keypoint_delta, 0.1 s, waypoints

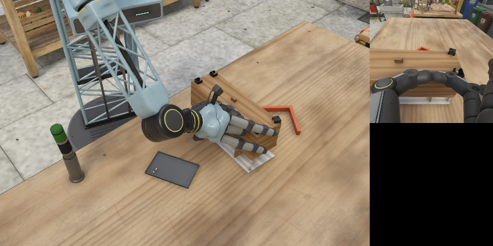R 160 697 726, 76 40 50, 56 -1 -83, 0, tips 0 -12 158, 30 114 165, 0 9 160, -30 114 165. Base. Camera 1638, 0 71 71, 100 0 0

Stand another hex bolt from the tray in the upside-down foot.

R500498498500500502500500502t500501499i500498501m500495498r500499501 B500500500
